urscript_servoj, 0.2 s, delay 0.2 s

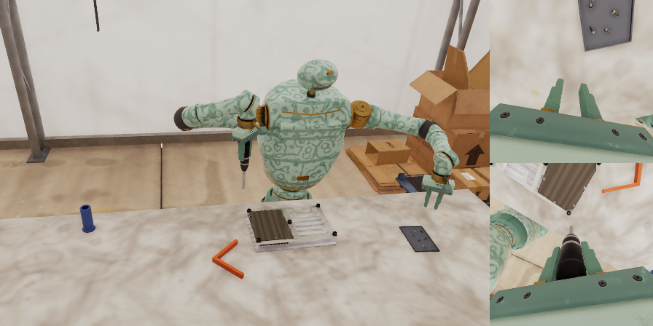R joints 125 73 -77 126 -124 147 -47, 374 -322 290, 0 0 -100, 72 -70 0, 34. L joints 77 75 -64 101 -132 110 -41, 485 440 82, 1 -1 -100, -50 -87 1, 28. Torso joints 211. Base. Camera 1696 -587 1013, -86 17 -49, 17 98 4
servoj([2.1834, 1.2776, -1.3425, 2.1966, -2.1611, 2.5713, -0.8193]) # right
rq_move(176) # right
servoj([1.3437, 1.3023, -1.1204, 1.7600, -2.2974, 1.9117, -0.7129]) # left
rq_move(190) # left
set_torso([0.211])
set_base([0.000, 0.000, 0.0000])

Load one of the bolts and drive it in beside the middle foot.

servoj([2.1863, 1.2797, -1.3438, 2.1950, -2.1625, 2.5742, -0.8248]) # right
rq_move(255) # right
servoj([1.3448, 1.3017, -1.1208, 1.7627, -2.2997, 1.9139, -0.7110]) # left
set_base([0.000, 0.035, 0.0001])
